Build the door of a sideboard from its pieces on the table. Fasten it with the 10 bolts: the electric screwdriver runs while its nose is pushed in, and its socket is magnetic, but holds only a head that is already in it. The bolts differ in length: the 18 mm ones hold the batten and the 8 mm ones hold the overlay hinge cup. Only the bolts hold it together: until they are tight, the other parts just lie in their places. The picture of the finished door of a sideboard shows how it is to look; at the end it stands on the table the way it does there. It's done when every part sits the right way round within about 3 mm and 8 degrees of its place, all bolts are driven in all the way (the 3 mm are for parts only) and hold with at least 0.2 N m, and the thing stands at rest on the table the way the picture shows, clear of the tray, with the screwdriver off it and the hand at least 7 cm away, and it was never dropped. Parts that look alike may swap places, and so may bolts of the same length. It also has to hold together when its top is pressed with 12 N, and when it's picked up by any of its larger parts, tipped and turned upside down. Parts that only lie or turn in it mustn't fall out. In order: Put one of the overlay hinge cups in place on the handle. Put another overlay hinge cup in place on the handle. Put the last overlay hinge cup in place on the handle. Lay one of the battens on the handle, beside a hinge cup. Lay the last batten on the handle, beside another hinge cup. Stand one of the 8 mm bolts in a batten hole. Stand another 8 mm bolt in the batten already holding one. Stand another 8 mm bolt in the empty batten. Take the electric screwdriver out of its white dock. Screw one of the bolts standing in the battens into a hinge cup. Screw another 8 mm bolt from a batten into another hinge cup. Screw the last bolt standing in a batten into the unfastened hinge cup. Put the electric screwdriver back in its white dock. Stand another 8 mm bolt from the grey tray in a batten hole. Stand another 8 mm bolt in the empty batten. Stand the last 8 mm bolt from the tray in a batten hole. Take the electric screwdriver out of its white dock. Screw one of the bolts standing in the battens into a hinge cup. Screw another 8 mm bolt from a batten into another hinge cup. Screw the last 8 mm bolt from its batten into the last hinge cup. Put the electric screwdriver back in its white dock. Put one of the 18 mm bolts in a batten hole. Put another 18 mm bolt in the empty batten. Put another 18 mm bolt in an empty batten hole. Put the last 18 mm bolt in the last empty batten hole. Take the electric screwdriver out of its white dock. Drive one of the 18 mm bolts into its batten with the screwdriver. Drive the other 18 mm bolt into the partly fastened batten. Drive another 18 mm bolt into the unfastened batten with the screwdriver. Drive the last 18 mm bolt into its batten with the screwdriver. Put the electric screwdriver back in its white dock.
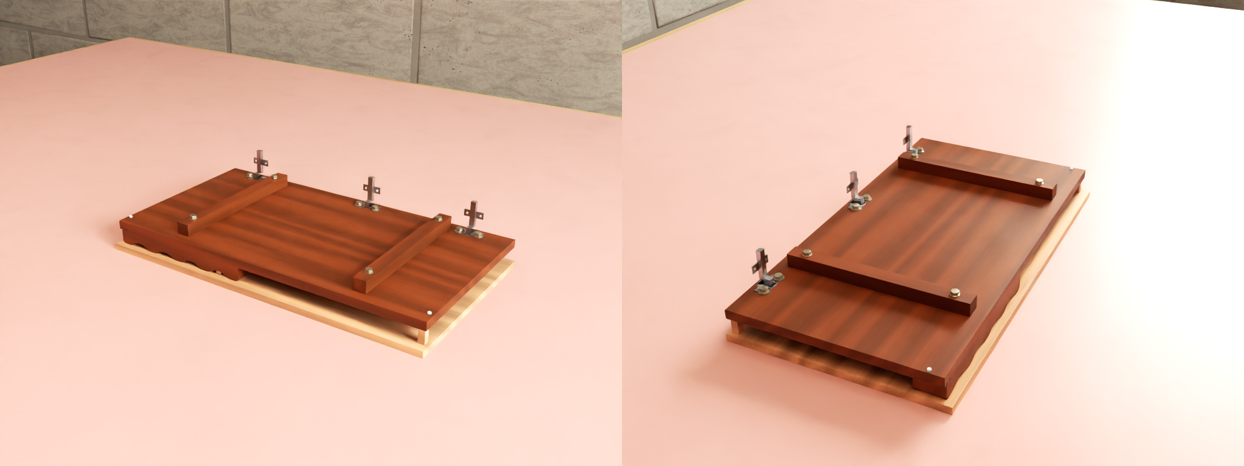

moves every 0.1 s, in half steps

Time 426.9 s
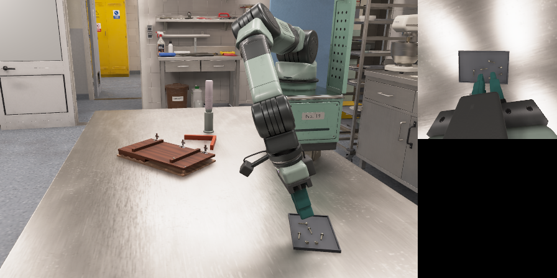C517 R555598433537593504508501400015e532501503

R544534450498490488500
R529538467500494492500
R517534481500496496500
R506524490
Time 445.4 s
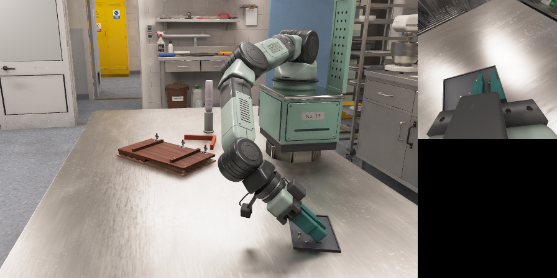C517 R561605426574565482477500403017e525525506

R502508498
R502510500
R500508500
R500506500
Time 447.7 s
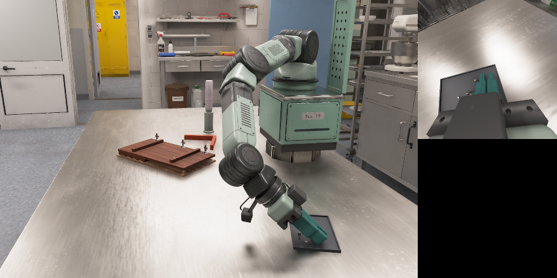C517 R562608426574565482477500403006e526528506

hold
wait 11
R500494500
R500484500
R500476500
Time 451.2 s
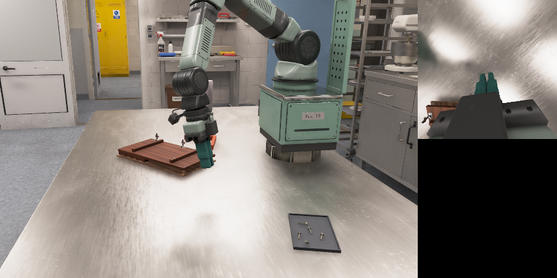C517 R499592494518598491456500410006e509469541

R425500583511508522500
R423500585513508521500
R423500585513508521500
R423500585513506521500
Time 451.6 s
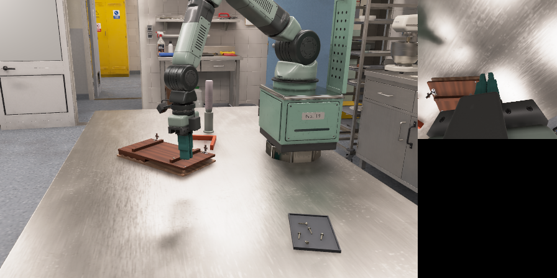C517 R483592511503600499451500413006e510465545

R425500583511506522500
R423502583511508522500
R423504583513508521500e502502490
R425506583513508521500
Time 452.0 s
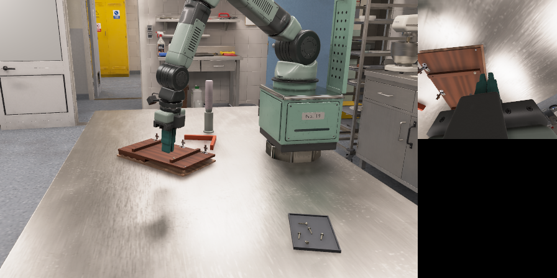C517 R467593528489599507447500415006e511464545

R425506583513508521500
R425506585513506521500
R425508587515506521500
R429510581513508519500
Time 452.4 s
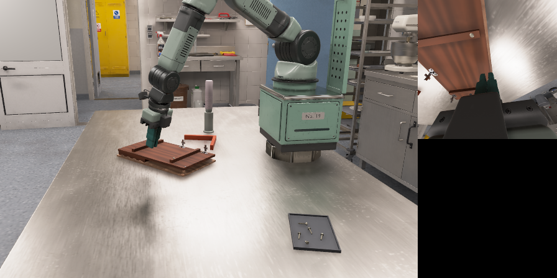C517 R452594546475595518443500418006e509468543

R433512574511508518500
R448516562509506514500
R460522545508502510500
R475520527506502506500
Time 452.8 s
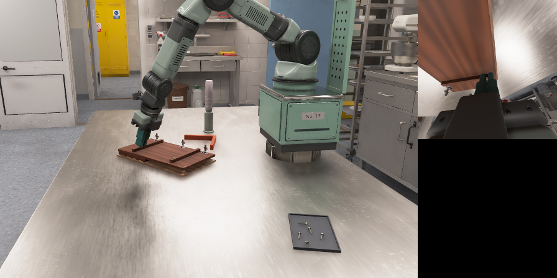C517 R442598557468592524440500420006e506475542

R488516512
R498510502
R500504500
R500502500500500502500
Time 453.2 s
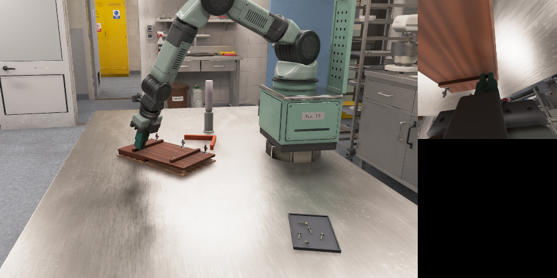C517 R441600558467591525439500420006e505478541

hold
hold
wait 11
R498500502
R496500506
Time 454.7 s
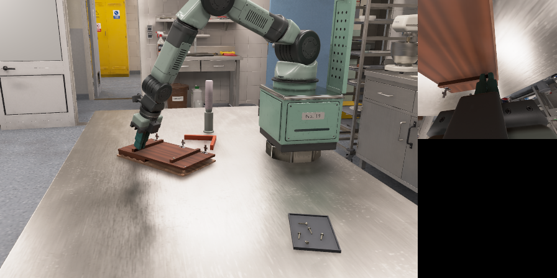C517 R441600559467591525439500420006e505478540

R494500506
R494502506
hold
R498504502
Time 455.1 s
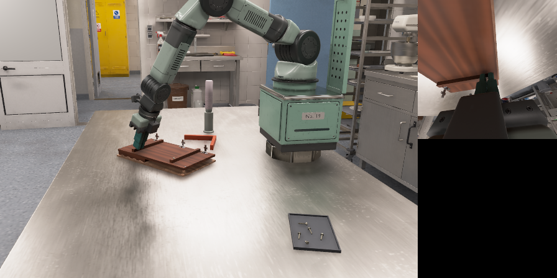C517 R440600559467591525439500420006e504478541

hold
R498502500
R498502500
hold
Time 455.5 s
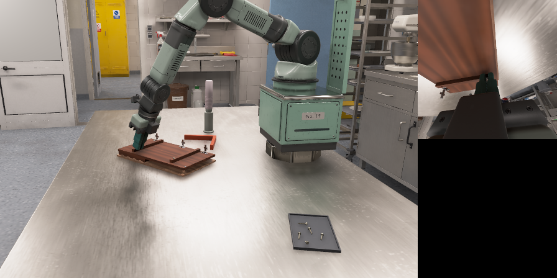C517 R440601560467591525439500420006e504479541

hold
R500502500
hold
R500504500
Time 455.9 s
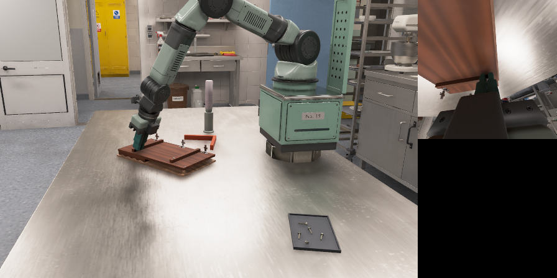C517 R440601560467591525439500420006e503479541

hold
hold
R500500500
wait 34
R500500500500500500506
hold
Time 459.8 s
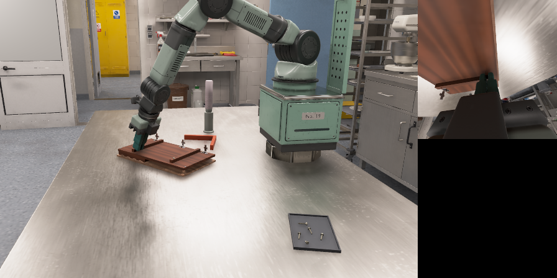C517 R440602560467591525439500420008e503480541

hold
hold
R500496500
R500484500
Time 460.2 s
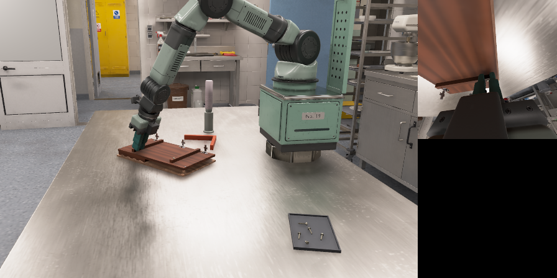C517 R440601560467591525439500420012e503479541

R500474500
R500470500
R506472494500502498500
R519472481498504496500
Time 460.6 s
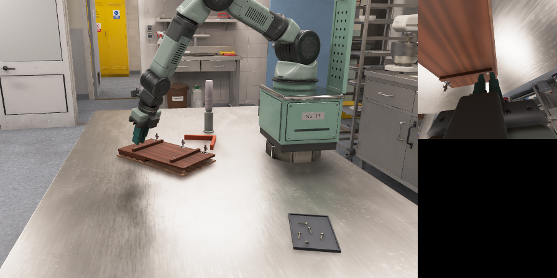C517 R440595559468591525439500421012e505475542

R536476459494508494500
R552480440492514490500
R565484424490518488500e531472479
R573490421488520488500
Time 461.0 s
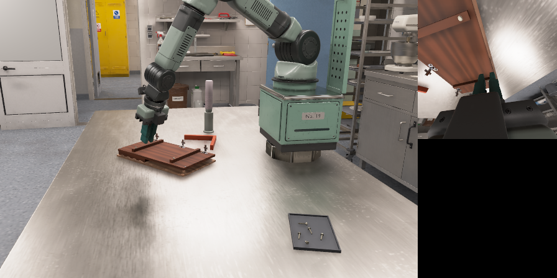C517 R452591546476594522431500427012e510469541

R575492415488520488500
R573492415486520487500
R573494415486520487500
R575496413486520487500
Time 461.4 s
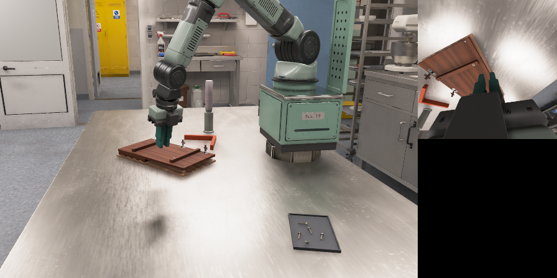C517 R467590529487598516421500438012e516465537

R575498413486518489500
R577498411484518489500
R575500415484520489500
R571498415484520489500
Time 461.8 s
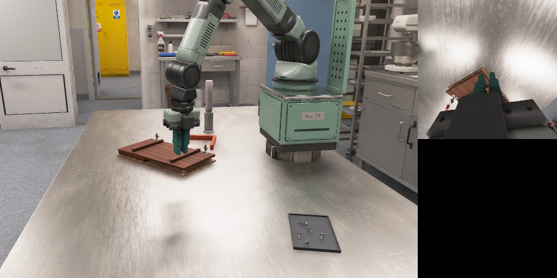C517 R482589510495600507414500450012e521462533

R571500413484520491500
R573502413484520491500
R573504415484520491500
R571504413484518493500e527502473
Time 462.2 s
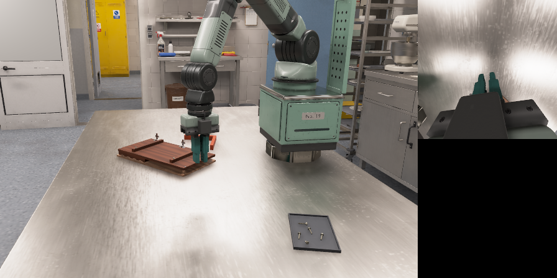C517 R497590493501600496407500463012e525462529

R571502411484518493500
R573502411482520493500
R571504413482520495500
R571504411482520495500
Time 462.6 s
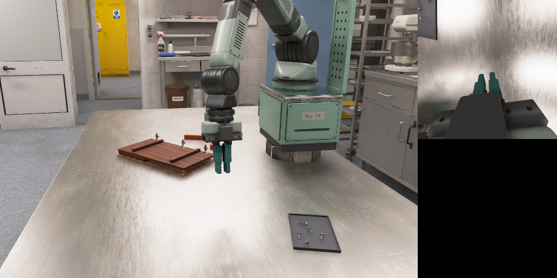C517 R512591474504599484403500476012e531463522

R569504410482520495500
R569506412482520495500
R571510413482518497500
R569510412482518499500
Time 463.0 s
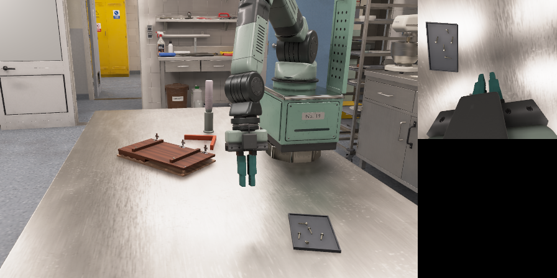C517 R526592456503596472401500489012e537466516

R571514413482520499500
R567516414482520499500
R569518412482520499500
R567520414482520501500
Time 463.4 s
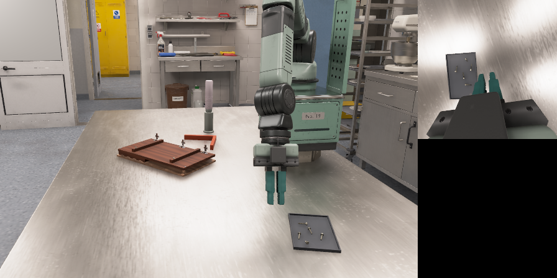C517 R540595438499592460400500504012e547472507

R565524420484518501500
R559528428484516501500
R544532444488512502500
R534538459492508502500
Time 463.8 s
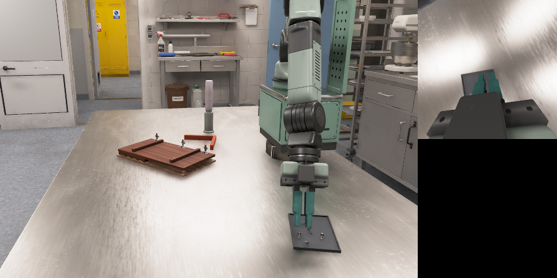C517 R551601425493588452401500514012e560481498

R519534477494506502500
R508522490
R502512496
hold
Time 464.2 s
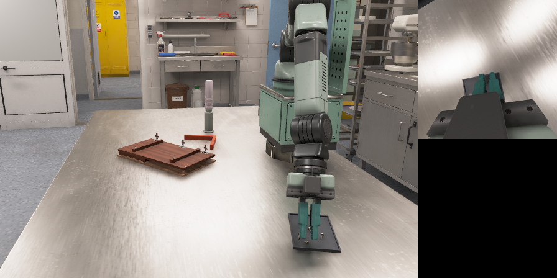C517 R553606422492587451401500516012e562486496

hold
hold
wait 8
R502502502
R502506502
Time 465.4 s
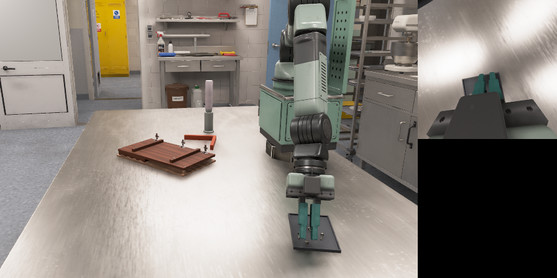C517 R553606423492587451401500516012e562486496

R502510502
R500508500
R500506500
R500506500
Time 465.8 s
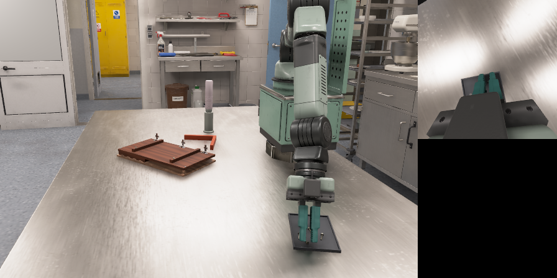C517 R553608423492587451401500516012e562488495

hold
R500504500
hold
R500504500
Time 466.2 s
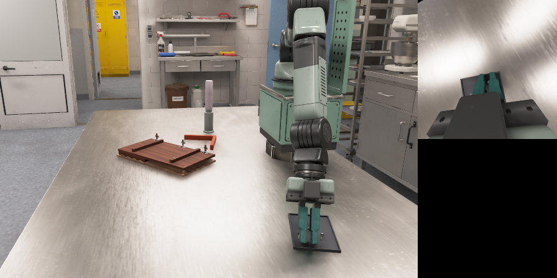C517 R553608423492587451401500516012e562488495

hold
R500502500
R500500500
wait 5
R500500500500500500497
hold
hold
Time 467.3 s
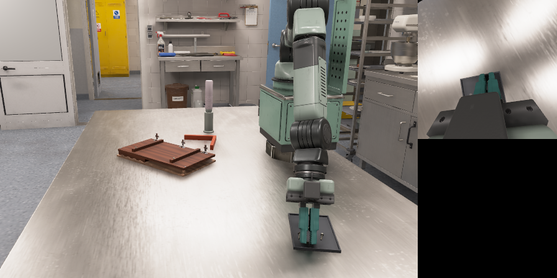C517 R553609423492587451401500516008e562489495

R500500500500500498497
hold
hold
hold
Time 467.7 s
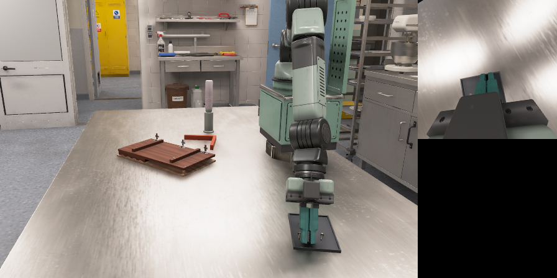C517 R553609423492587451401500516006e561489495

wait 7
R500492500
R500486502
R502486510500492500500
R503492522502484500500
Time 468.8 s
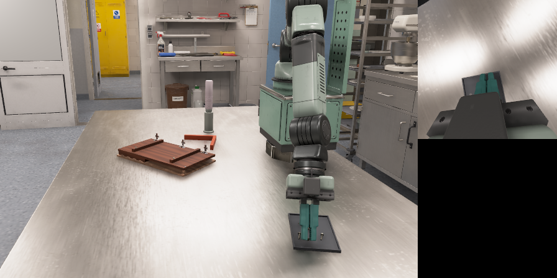C517 R553607424493587450401500514006e560486496

R505496532500476500500
R511496540500470500500
R510498548500466500500
R514498551500464500500
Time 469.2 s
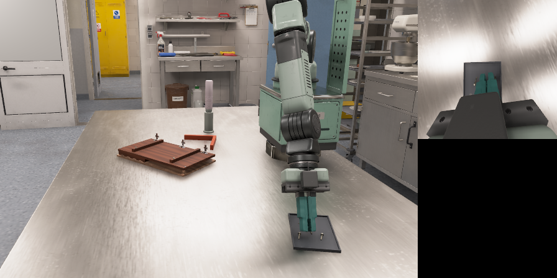C517 R555606431503587450400500495006e548484501

R510500554500462500500
R510500552500462500500
R508502548500466500500
R510504544500470498500
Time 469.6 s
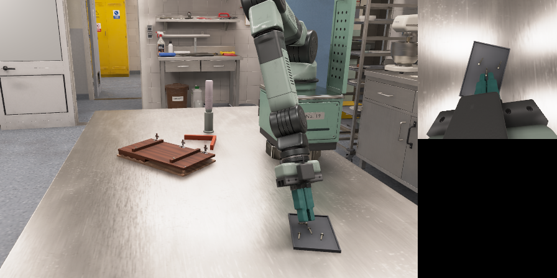C517 R557606442515587452405499469006e535483507

R507506536500476498500
R505508528500482500500
R503510516500490500500
R502512506
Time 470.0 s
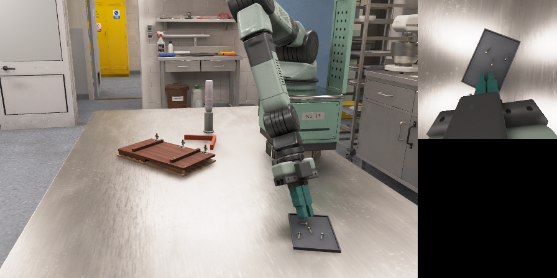C517 R559607448521587455410500457006e528485510

R500510500
hold
hold
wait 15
R500500500500500500506
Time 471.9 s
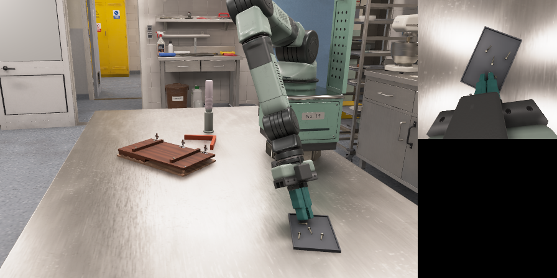C517 R559608448522587455410500457006e528486510

hold
hold
hold
R500496500
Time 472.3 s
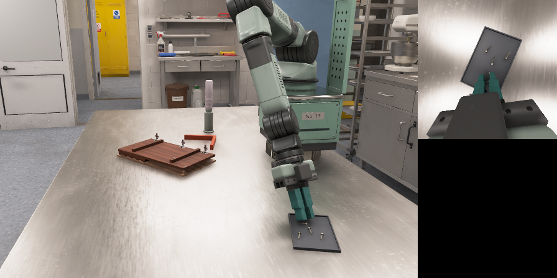C517 R559608448522587455410500457012e528486510

R500488500
R500478500
R500474500
R500478500502502500500
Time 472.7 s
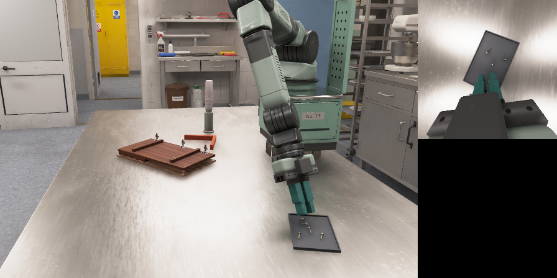C517 R559604448522587455410500457012e529483511

R498484502506510502500
R496488502510518504500
R494492504512524504500
R494494504514530505500
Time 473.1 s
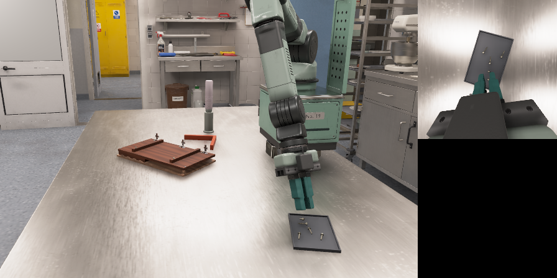C517 R557602449514590459405500469012e537477509

R494496506518534505500
R494496506518536505500
R492498506518536505500
R494498506518534503500
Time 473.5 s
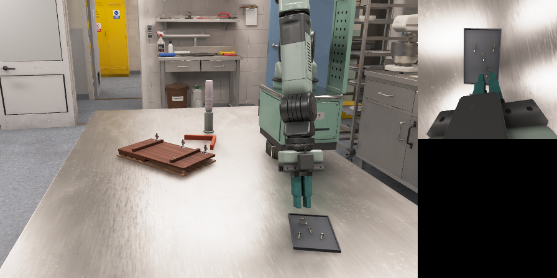C517 R556602450502595468400500494012e554472504

R496498504516534501500
R496498506516536499500
R496498506516536499500
R496498506516536499518
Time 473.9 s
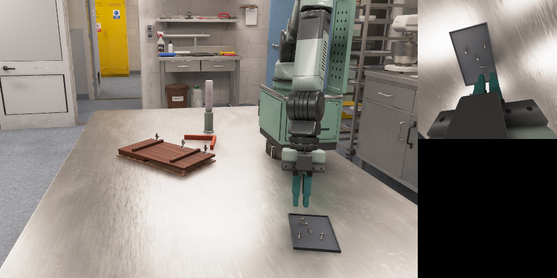C517 R555601451496598480402501519012e568472501

R498498506516536499500
R498498506514536497500
R498500508514536495500
R496500508512536494500
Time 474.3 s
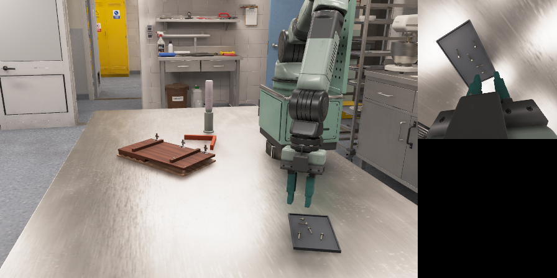C517 R555601453496599491410500544030e577474499

R498498506512538494500
R500498504510538494500
R500500504508538492500
R498500506506538494500e512512494
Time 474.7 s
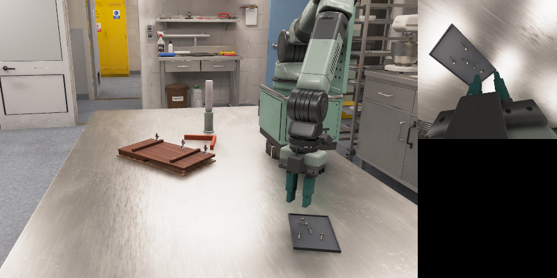C517 R555600454499600498425500566030e581477498

R496498504504538496500
R500500504502538498500
R498500504502538498500
R498500504500538500500
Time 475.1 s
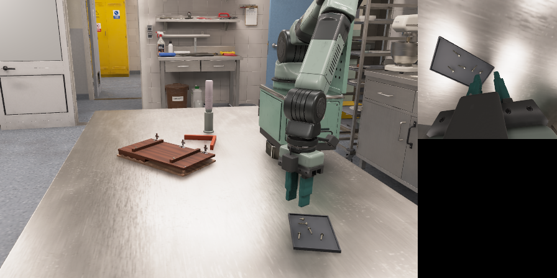C517 R554600454500600500447500584030e583479497

R496498502500538500500
R498500502500538500500
R496500502500540500500
R498500502500540500500
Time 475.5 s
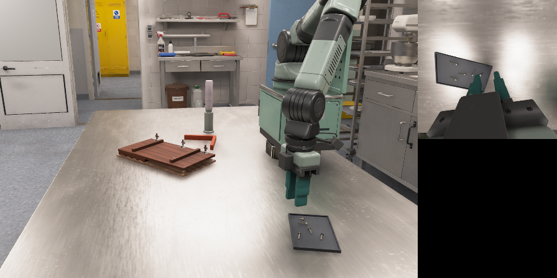C517 R553600455500600500472500596030e585479497

R496498502500540500500
R496498502500538500500
R498500504500538500500
R498500504500540500500e518508499
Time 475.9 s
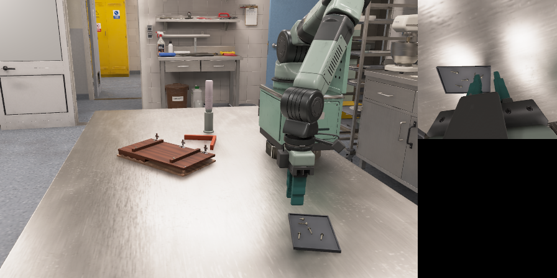C517 R553600455500600500500500600030e587480497

R498500502500540500500
R498500502500538500500
R498500502500538500500
R496500502500538500500
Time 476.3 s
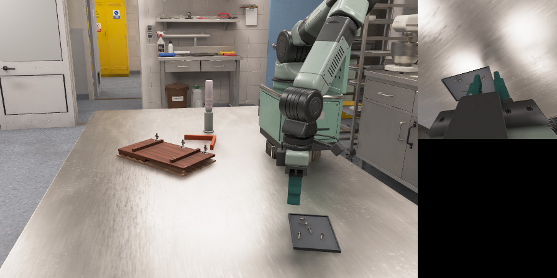C517 R552600456500600500527500596030e590482497

R496500502500540500500
R498500502500540500500
R498500502500538500500
R498500504500536500500
